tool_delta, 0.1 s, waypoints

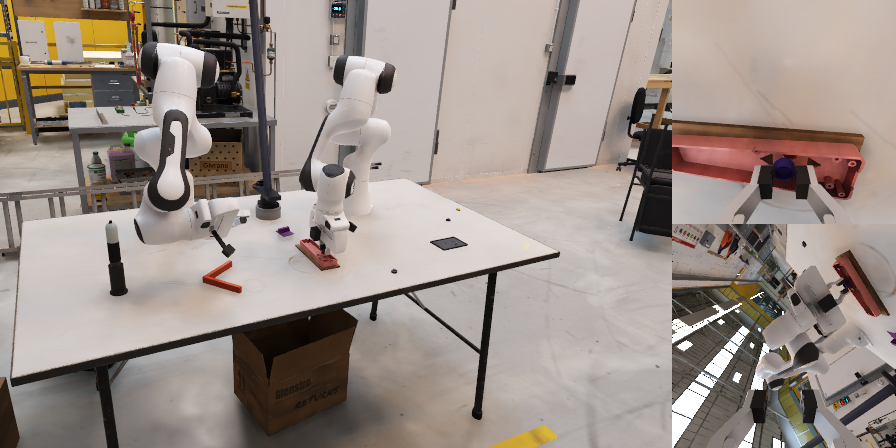R -234 531 1356, 88 0 47, -33 71 62, 28. L -2 703 1547, -5 99 11, 47 13 -87, 18. Camera 746, 2 37 93, 100 -5 0

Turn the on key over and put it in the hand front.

R500499500500500501500 L500504507500500501482
